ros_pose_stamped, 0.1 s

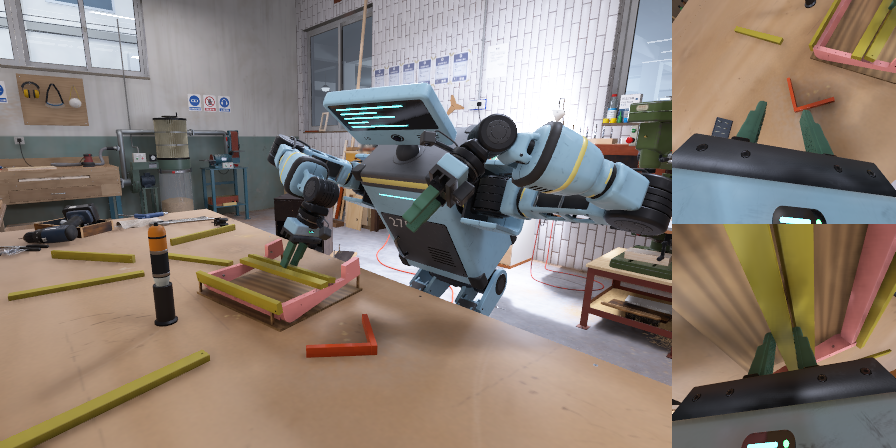R 536 -66 832, 31 -28 -91, 95 20 26, 26. L 512 327 1008, 64 -30 -70, -74 -47 -47, 48. Base. Camera 1041 773 1153, -61 -77 -22, -78 62 0
right_pose: {position: {x: 0.5361, y: -0.0656, z: 0.8316}, orientation: {x: 0.632, y: 0.745, z: -0.009, w: 0.214}}
right_gripper: {position: 0.0257}
left_pose: {position: {x: 0.5117, y: 0.3272, z: 1.0082}, orientation: {x: -0.770, y: 0.509, z: -0.381, w: 0.056}}
left_gripper: {position: 0.0478}
base: {forward: 0.0000, left: 0.0000, turn_left: 0.000}

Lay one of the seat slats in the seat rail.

right_pose: {position: {x: 0.5356, y: -0.0641, z: 0.8316}, orientation: {x: 0.632, y: 0.745, z: -0.008, w: 0.214}}
right_gripper: {position: 0.0000}
